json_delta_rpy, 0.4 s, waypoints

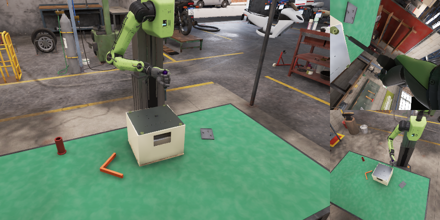R 480 -265 369, 89 -46 -7, 46 89 -2, 0, tips 35 63 103, 20 37 68, 6 36 67, -9 33 62. Base. Camera 1380 -943 846, -70 52 -49, 60 80 1

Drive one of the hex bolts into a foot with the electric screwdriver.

{"arm": {"position": {"x": -0.6, "y": -3.5, "z": -7.3}, "rotation": {"roll": -1.0, "pitch": 1.2, "yaw": -0.5}, "thumb": {"thumb_x": -0.6, "thumb_y": 1.9, "thumb_z": -1.1}, "index": {"index_x": 0.1, "index_y": 9.0, "index_z": -10.9}, "middle": {"middle_x": -0.2, "middle_y": 9.0, "middle_z": -6.8}, "ring": {"ring_x": -1.0, "ring_y": 9.8, "ring_z": -8.2}}}
